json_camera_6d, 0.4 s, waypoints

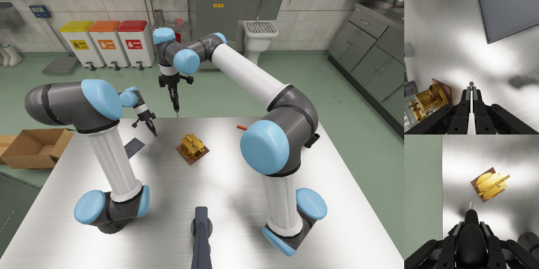R -134 -177 776, 0 60 80, 12 80 -59, 35. L -302 -8 1003, 38 86 33, -46 -14 88, 3. Camera 856, 0 -60 -80
{"right": {"position": [-0.134, -0.177, 0.776], "rotation": [0.993, -0.096, 0.074, 0.121, 0.797, -0.591], "gripper": 0.035}, "left": {"position": [-0.302, -0.008, 1.003], "rotation": [-0.801, 0.488, -0.346, -0.462, -0.136, 0.876], "gripper": 0.003}}

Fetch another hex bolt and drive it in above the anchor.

{"right": {"position": [-0.134, -0.177, 0.775], "rotation": [0.993, -0.093, 0.068, 0.115, 0.800, -0.589], "gripper": 0.025}, "left": {"position": [-0.264, -0.025, 0.998], "rotation": [-0.577, 0.427, -0.697, -0.668, 0.245, 0.703], "gripper": 0.002}}
